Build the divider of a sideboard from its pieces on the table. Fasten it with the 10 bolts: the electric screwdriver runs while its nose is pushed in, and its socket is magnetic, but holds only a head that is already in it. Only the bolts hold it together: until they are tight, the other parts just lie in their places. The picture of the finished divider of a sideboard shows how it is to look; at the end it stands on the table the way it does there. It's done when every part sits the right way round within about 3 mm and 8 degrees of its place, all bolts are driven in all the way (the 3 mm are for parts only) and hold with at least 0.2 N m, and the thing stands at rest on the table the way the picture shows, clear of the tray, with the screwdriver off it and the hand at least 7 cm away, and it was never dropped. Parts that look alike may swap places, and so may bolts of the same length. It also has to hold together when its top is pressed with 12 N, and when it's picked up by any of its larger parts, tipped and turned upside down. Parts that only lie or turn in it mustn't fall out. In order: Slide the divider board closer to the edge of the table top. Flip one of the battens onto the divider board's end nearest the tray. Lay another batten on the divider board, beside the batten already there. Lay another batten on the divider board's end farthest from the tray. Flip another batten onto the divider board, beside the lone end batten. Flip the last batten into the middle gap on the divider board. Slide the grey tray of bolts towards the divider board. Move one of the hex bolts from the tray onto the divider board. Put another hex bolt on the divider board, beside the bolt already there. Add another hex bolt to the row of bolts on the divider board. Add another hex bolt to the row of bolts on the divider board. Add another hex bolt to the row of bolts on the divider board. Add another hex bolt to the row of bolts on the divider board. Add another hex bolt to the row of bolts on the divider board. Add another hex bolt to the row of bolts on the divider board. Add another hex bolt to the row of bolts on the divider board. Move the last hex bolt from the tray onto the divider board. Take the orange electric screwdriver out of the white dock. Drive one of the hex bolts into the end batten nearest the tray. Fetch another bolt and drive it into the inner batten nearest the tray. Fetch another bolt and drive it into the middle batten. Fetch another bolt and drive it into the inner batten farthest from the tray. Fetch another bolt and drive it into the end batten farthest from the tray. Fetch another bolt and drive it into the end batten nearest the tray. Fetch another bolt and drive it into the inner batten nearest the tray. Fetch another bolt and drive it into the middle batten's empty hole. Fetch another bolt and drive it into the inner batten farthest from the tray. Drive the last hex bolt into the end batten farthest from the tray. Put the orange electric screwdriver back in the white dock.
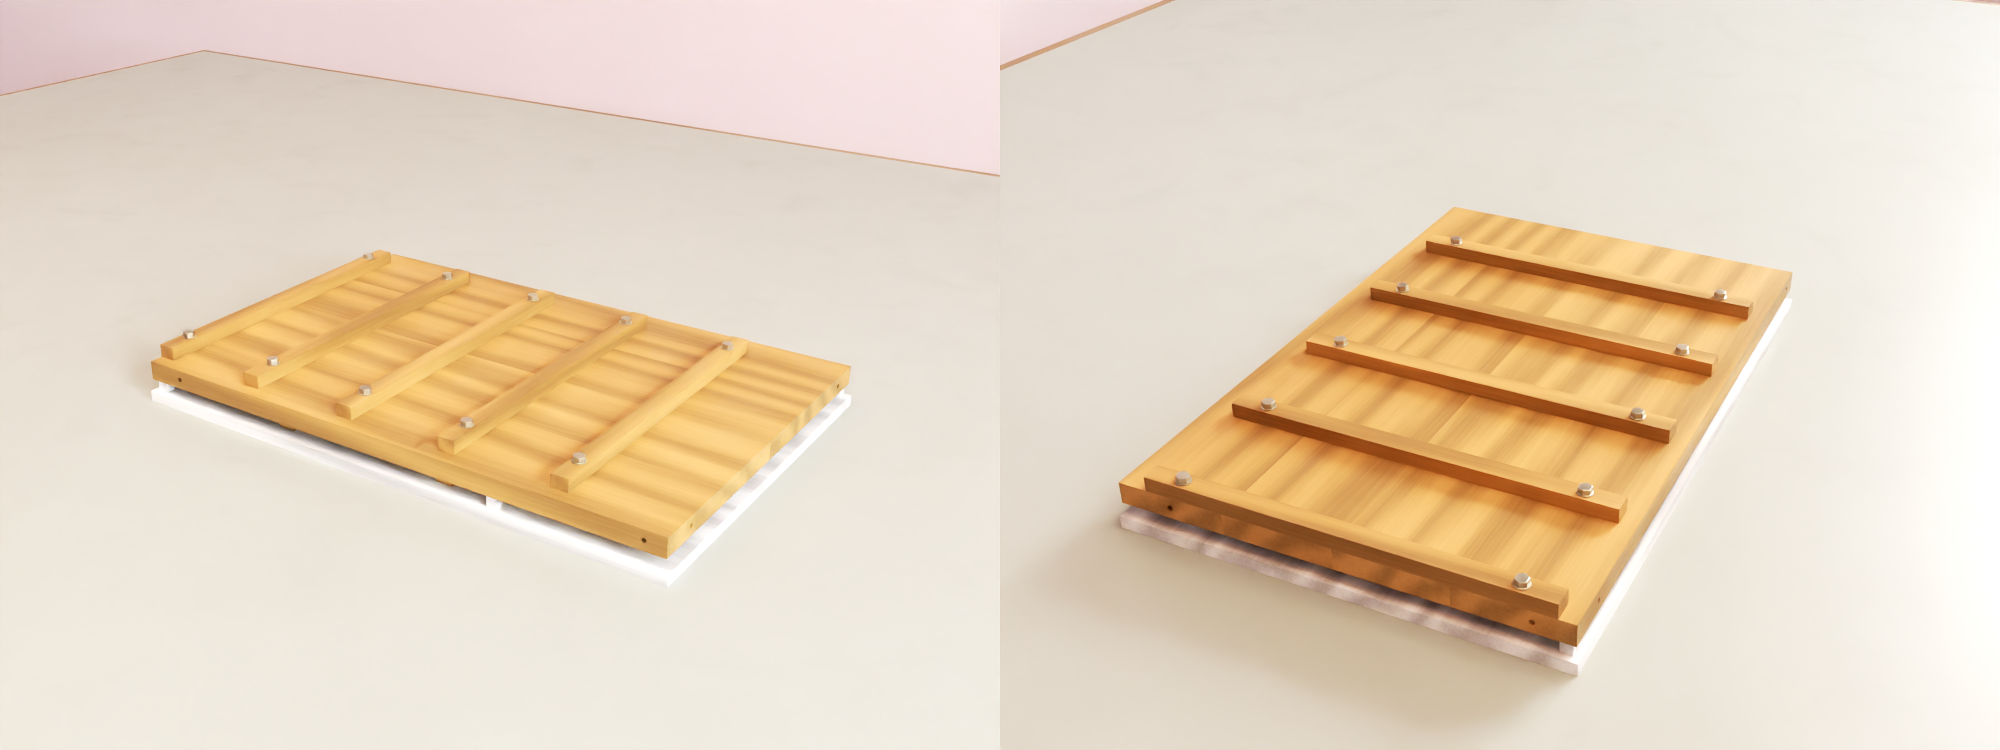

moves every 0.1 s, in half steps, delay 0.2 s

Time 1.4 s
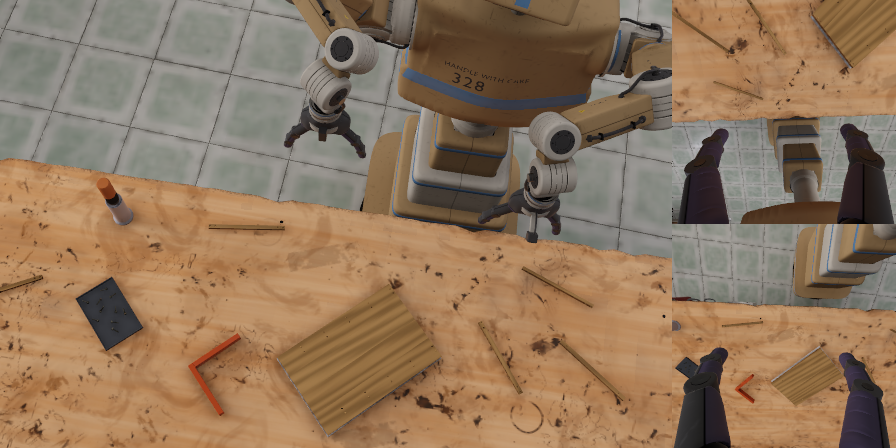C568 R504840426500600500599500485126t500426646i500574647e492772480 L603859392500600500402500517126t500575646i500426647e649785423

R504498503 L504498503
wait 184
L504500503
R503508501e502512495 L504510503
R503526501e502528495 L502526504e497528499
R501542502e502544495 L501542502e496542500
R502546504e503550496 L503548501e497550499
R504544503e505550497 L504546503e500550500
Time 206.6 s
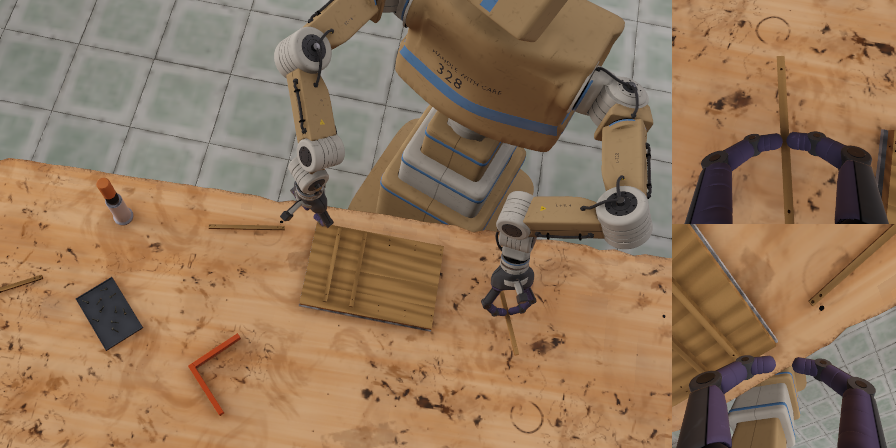C568 R498920423503600501431501572016t500483630i500516630e494827473 L605919362504587450400501493003t500511630i500491629e642825385

L431488541501526502500
L446492532500522500500
L465494520500514500500
L479494513501508502500
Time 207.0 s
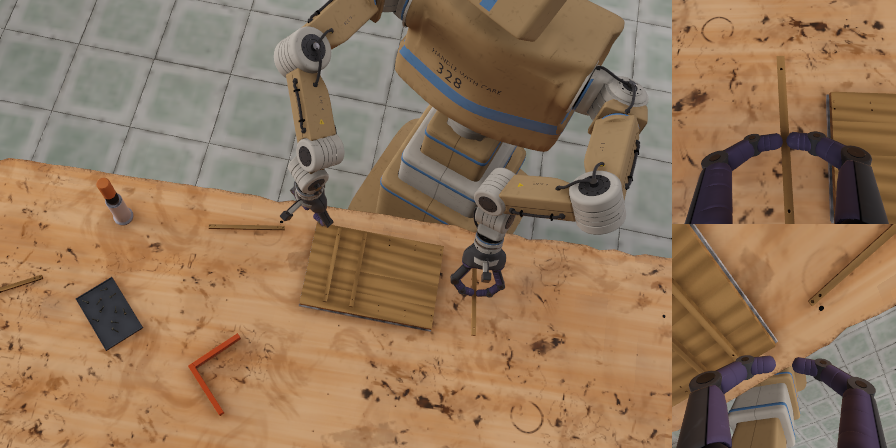C568 R498920423503600501431501572016t500483630i500516630e494827473 L587916372493587450401501516003t500511630i500491629e629821390

hold
hold
hold
hold
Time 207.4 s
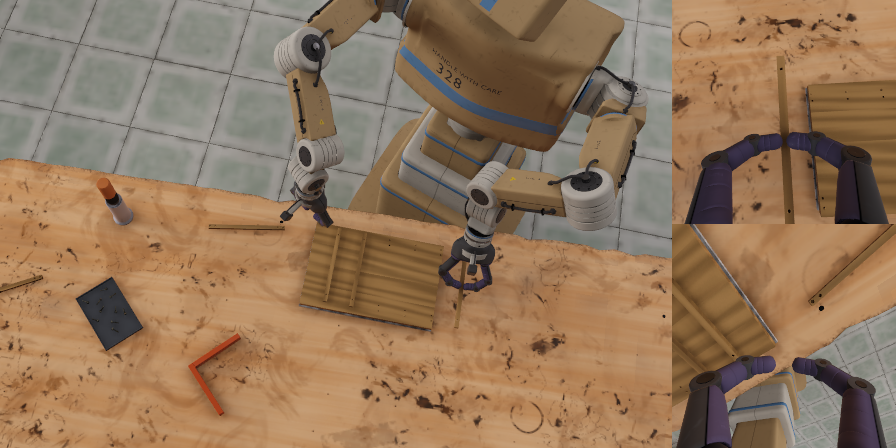C568 R498920423503600501431501572016t500483630i500516630e494827473 L582916374489587451403500522003t500511630i500491629e627821391

hold
B501493501
B504479503
B506466505
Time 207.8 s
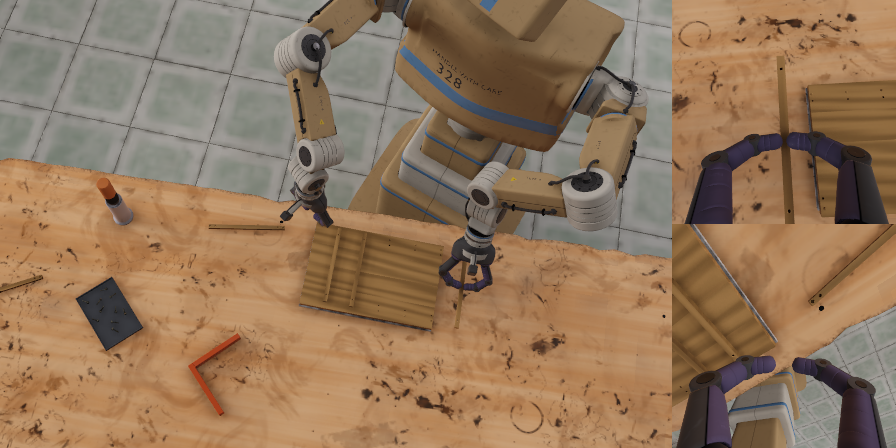C568 R498920423503600501431501572016t500483630i500516630e494827473 L582916374489587451403500522003t500511630i500491629e627821391

B507460506
B506464505
B504479503
hold
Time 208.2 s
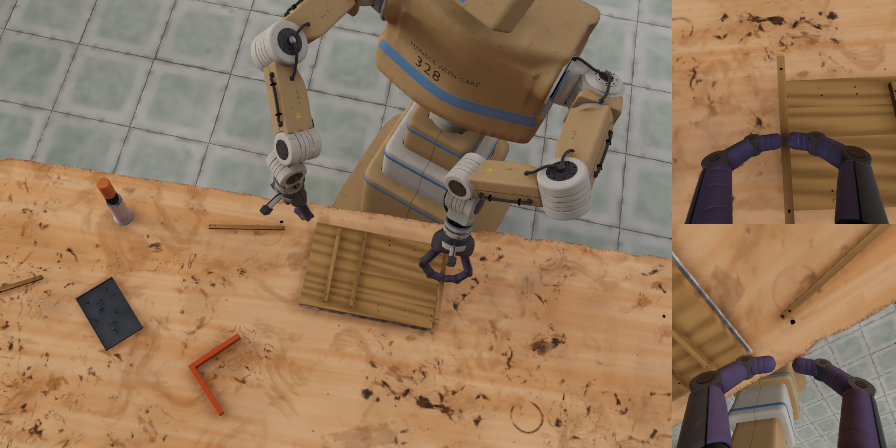C568 R484920427503600501430502571016t500483630i500516630e482827477 L569916380490587451402501521003t500511630i500491629e616821396

hold
hold
hold
hold
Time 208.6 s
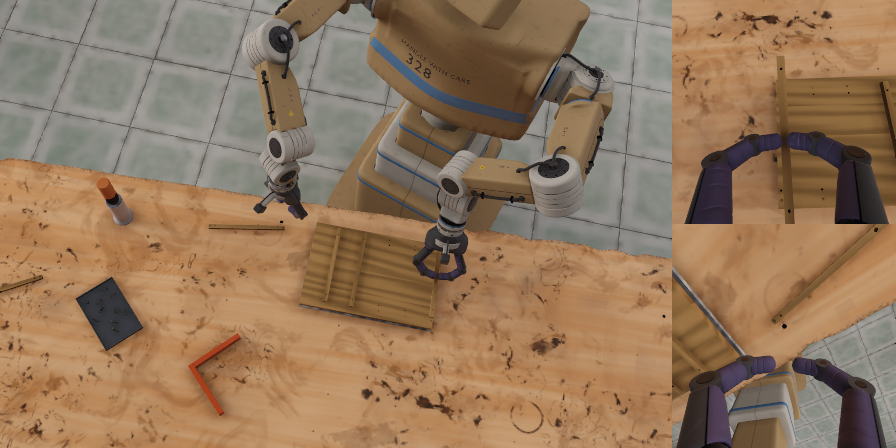C568 R483920428503600501429501571016t500483630i500516630e478827478 L568916381490587451402500521003t500511630i500491629e612821398

hold
hold
hold
hold
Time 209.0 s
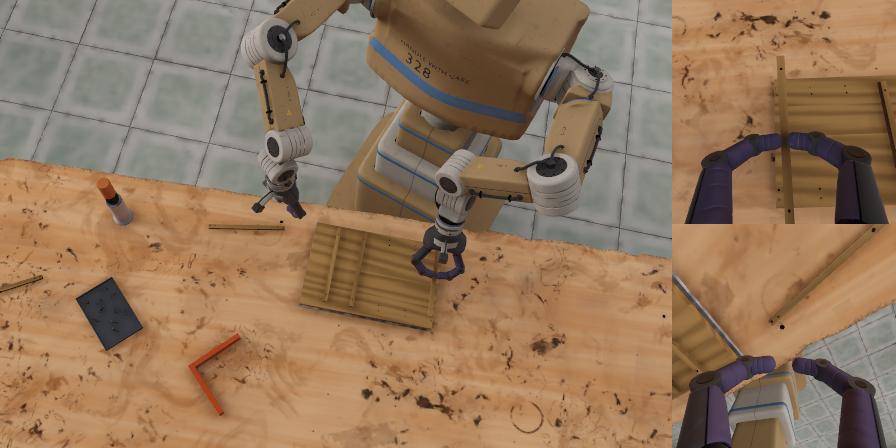C568 R482920428503600501429501571016t500483630i500516630e477827478 L567916381490587451402500521003t500511630i500491629e612821398

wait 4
L501504502
L502514504
L500526504
L497534504500502500500
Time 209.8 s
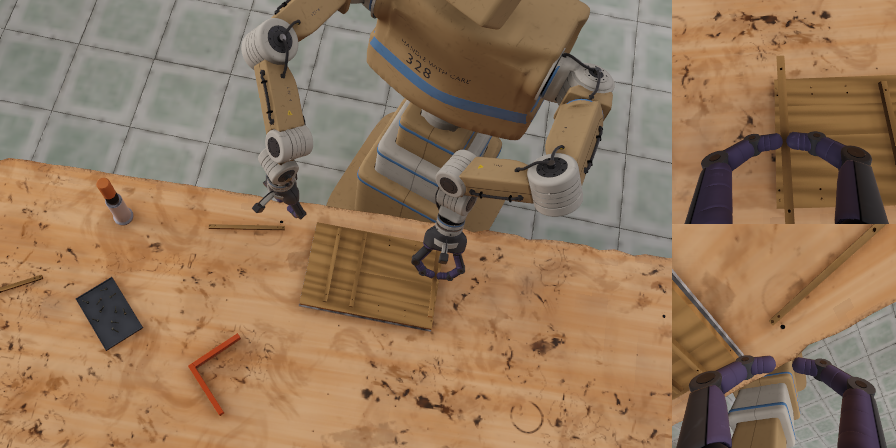C568 R482920428503600501429501571016t500483630i500516630e478827478 L567916381490587451402500521003t500511630i500491629e612821398

L496536504
L496526506
L498514505
hold
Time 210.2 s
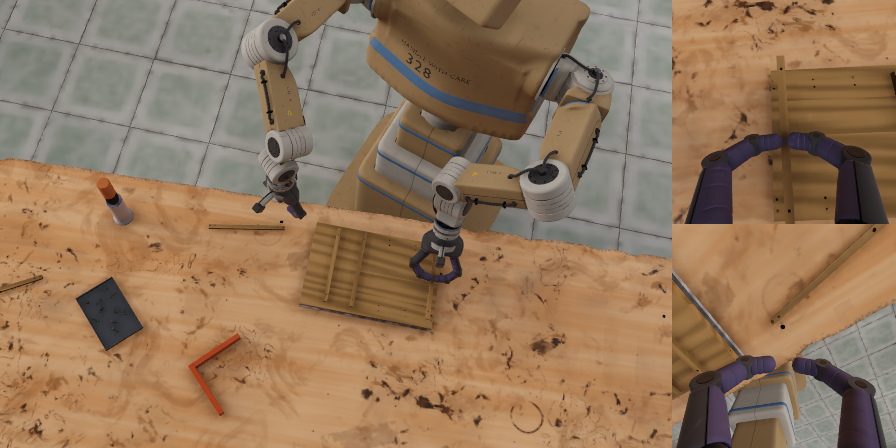C568 R482920428503600501429501571016t500483630i500516630e478827478 L566923381490587451402501521003t500511630i500491629e609826398

hold
Li500505497
L501498502
hold
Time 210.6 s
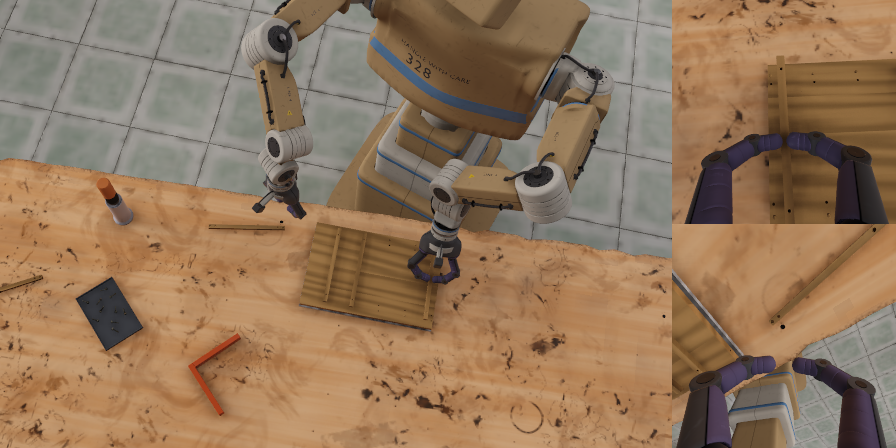C568 R482920428503600501429501571016t500483630i500516630e478827478 L566926382490587451402500521003t500511630i500491629e608828398

hold
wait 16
L504498503
L505498502502500499500
L508500503504500498500
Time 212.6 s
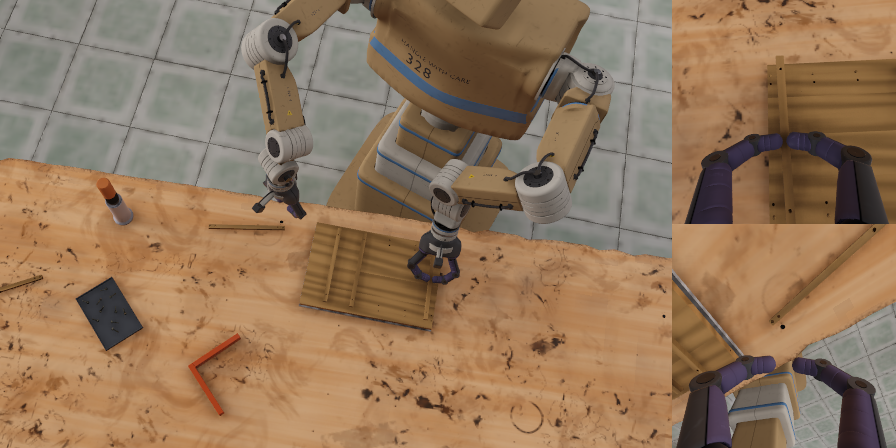C568 R482920428503600501429501571016t500483630i500516630e478827478 L566926382490587451402500521003t500511630i500491629e608828398

L513502503506502499500
L515504504508502498500
L516506501508502498500
L513506503506502499500
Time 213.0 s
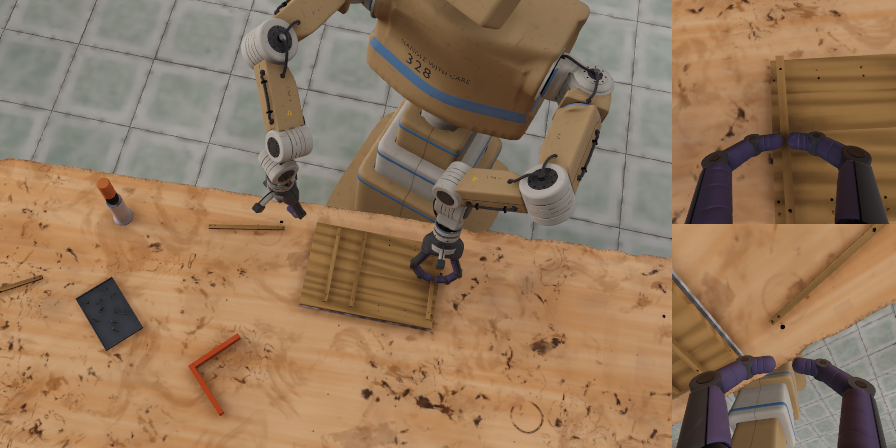C568 R482920428503600501429501571016t500483630i500516630e478827478 L568927382490589455403501522003t500511630i500491629e610828397

L508506503
L504506503
L501504502
L502502504
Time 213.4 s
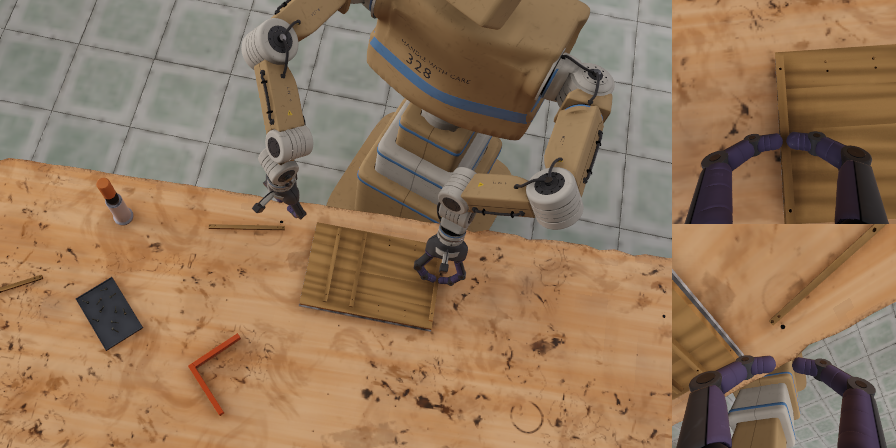C568 R482920428503600501429501571016t500483630i500516630e478827478 L570929382490590458403501523003t500511630i500491629e613829395

L504500503
hold
L501498502
hold
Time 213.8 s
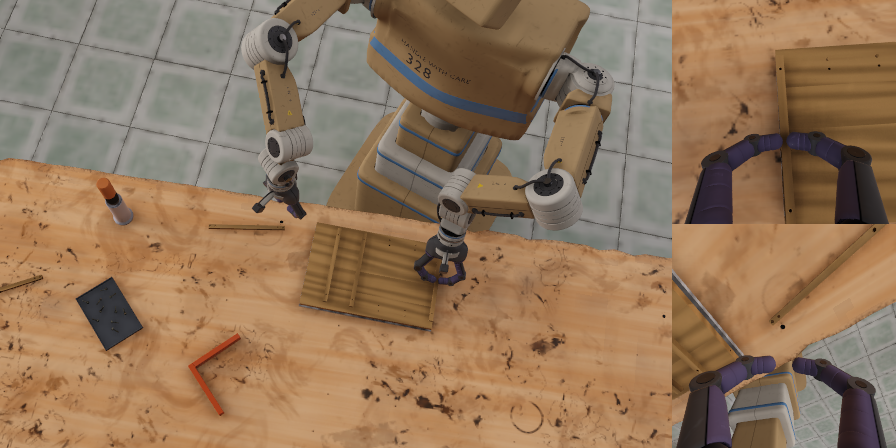C568 R482920428503600501429501571016t500483630i500516630e478827478 L570930382490590458403501523003t500511630i500491629e613830395

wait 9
Li500505498
hold
hold
hold
hold
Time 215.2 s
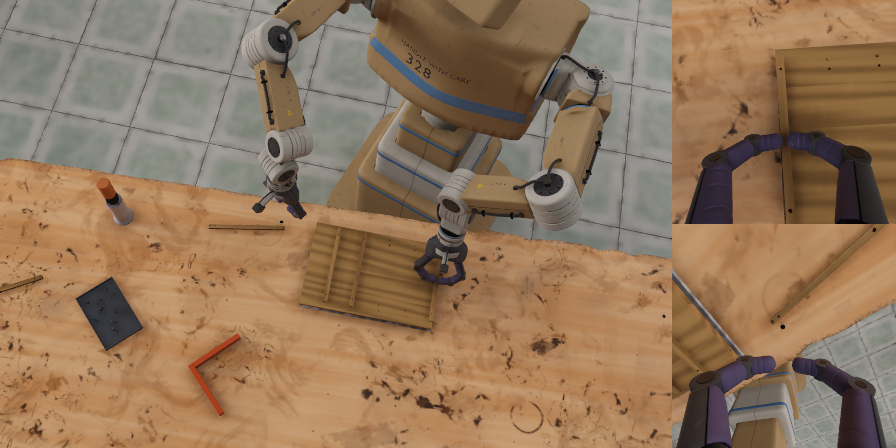C568 R482920428503600501429501571016t500483630i500516630e478827478 L570930382490590458403501523003t500511630i500491629e613830395

L503498501503500501500
L504498498504502500500
hold
hold
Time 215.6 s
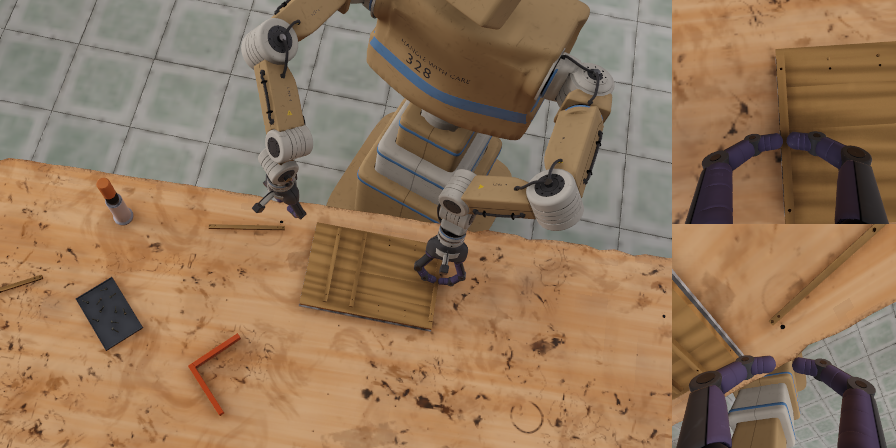C568 R482920428503600501429501571016t500483630i500516630e478827478 L570930382490591459403500523003t500511630i500491630e614830395

L501496502
hold
hold
Li500505497
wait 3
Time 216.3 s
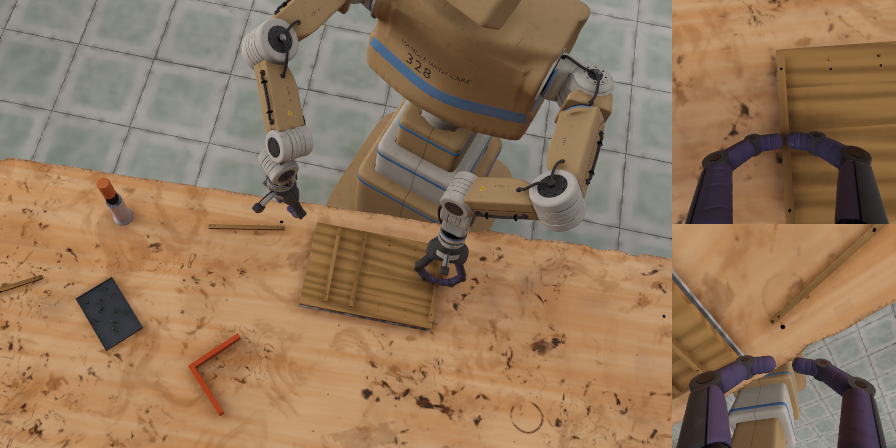C568 R482920428503600501429501571016t500483630i500516630e478827478 L570930382490591460403500524003t500511630i500491630e615830394

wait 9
L503498501500498500500
hold
hold
hold
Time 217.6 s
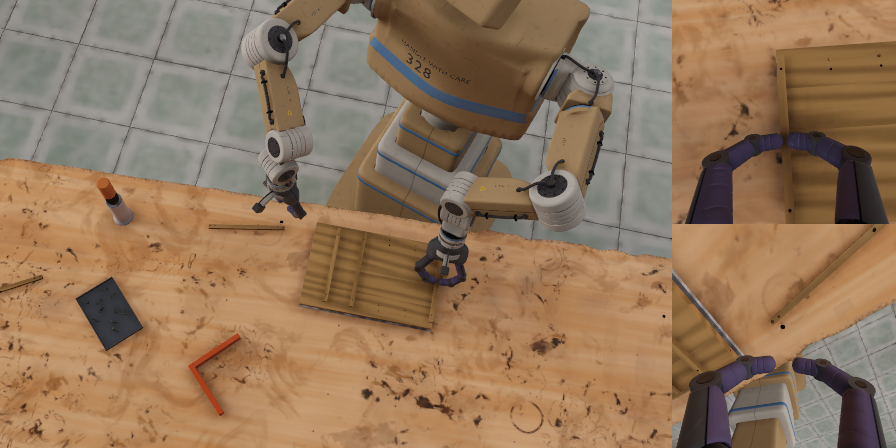C568 R482920428503600501429501571016t500483630i500516630e478827478 L570930382490591460403500524003t500511630i500491630e615830394

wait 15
Lt500498499i500503498
Lt500499500i500501500
Lt500502500i500498500
Lt500504500i500496500
hold
Lt500502500
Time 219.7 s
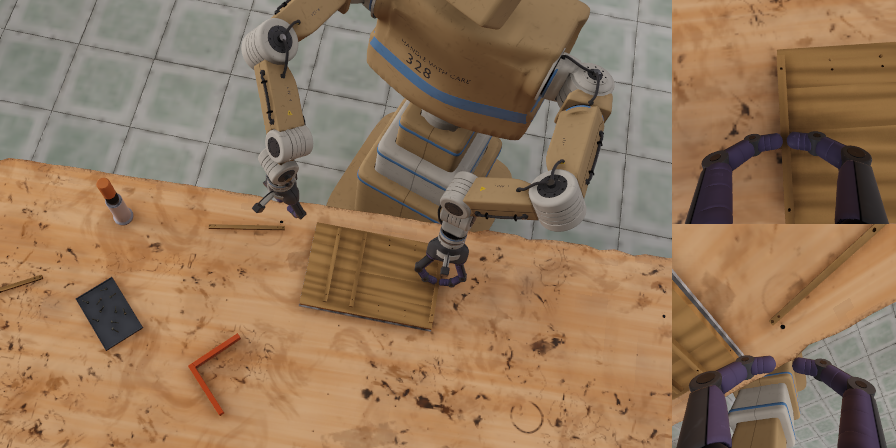C568 R482920428503600501429501571016t500483630i500516630e478827478 L571930382491591460403500523006t500513630i500490630e615830394

Li500498501
hold
Lt500502500i500496501
hold
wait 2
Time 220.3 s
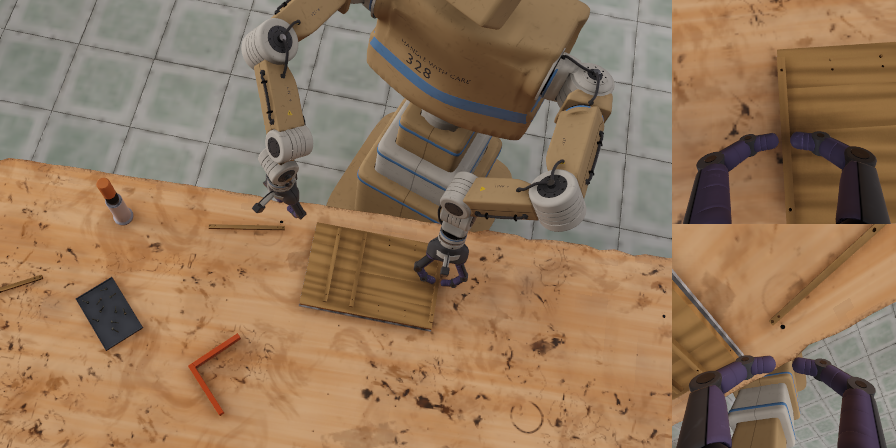C568 R482920428503600501429501571016t500483630i500516630e478827478 L571930382491591460403500523012t500515630i500486630e615830394

hold
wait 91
R499498507498502501500
R496498511496506502500t500499500 L502496504
R488498522496512504500
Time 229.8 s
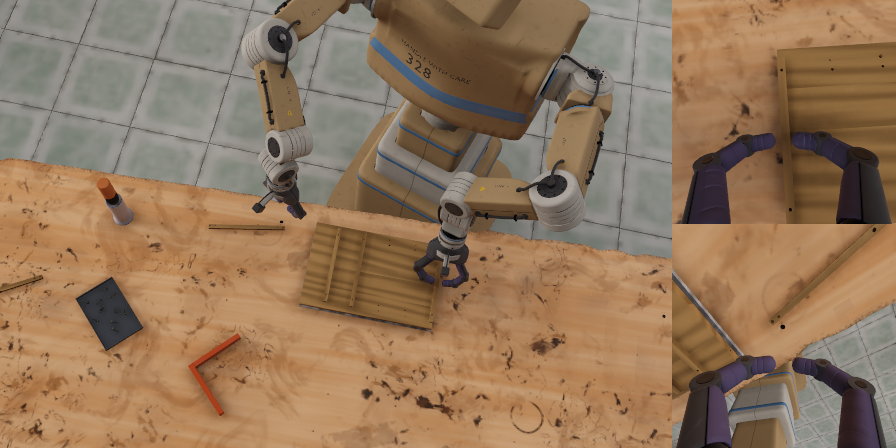C568 R482920428503600501429501571016t500483630i500516630e478827478 L571930382491591460403500523016t500517630i500483631e615830394

R479500533493520508500 L502494504
R470500542489526510500 L502492504
R464498549488530511500i500501500 L502492504
R462498553487532513500 L501492502
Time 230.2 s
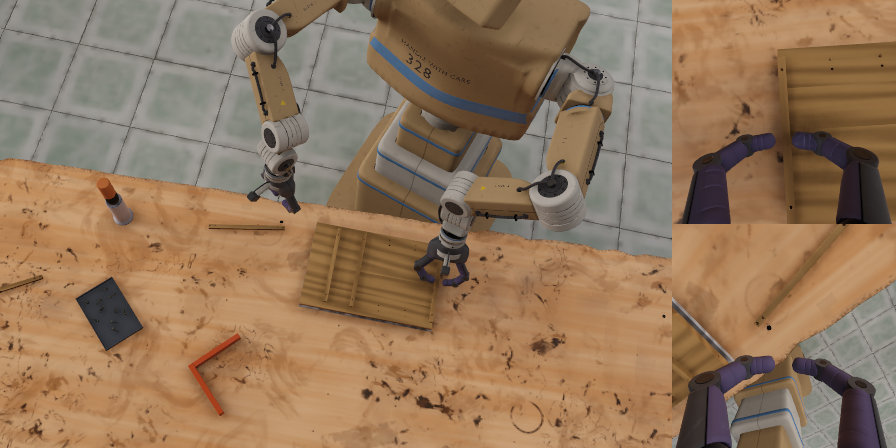C568 R478920433498600497438502578017t500482630i500516630e472827483 L571929382490591460403500523016t500517630i500483631e615830394

R463500555487532513500 L501492502
R466500553488534513500 L503492501
R468500552488534513500t500499500 L504492503
R468500552488532515500 L504492503
